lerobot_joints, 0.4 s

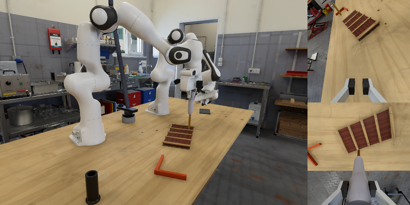R joints 1 5 36 122 -4 53 39, 506 -32 279, 2 1 -100, 0 100 1, 34. L joints 5 5 -29 151 62 63 -5, 429 390 138, 13 -78 -61, -90 18 -41, 14. Camera 904 -931 464, -57 79 -23, 81 59 2
{"right_j1.pos": 1.3, "right_j2.pos": 4.8, "right_j3.pos": 35.6, "right_j4.pos": 122.1, "right_j5.pos": -3.8, "right_j6.pos": 53.3, "right_j7.pos": 38.8, "right_grip.pos": 43, "left_j1.pos": 5.2, "left_j2.pos": 5.0, "left_j3.pos": -28.9, "left_j4.pos": 151.0, "left_j5.pos": 62.3, "left_j6.pos": 63.4, "left_j7.pos": -5.1, "left_grip.pos": 17}

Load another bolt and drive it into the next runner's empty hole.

{"right_j1.pos": 1.3, "right_j2.pos": 6.8, "right_j3.pos": 34.7, "right_j4.pos": 124.8, "right_j5.pos": -5.6, "right_j6.pos": 49.1, "right_j7.pos": 39.4, "right_grip.pos": 31, "left_j1.pos": 1.6, "left_j2.pos": 3.3, "left_j3.pos": -32.7, "left_j4.pos": 150.9, "left_j5.pos": 45.8, "left_j6.pos": 51.9, "left_j7.pos": -16.7, "left_grip.pos": 13}
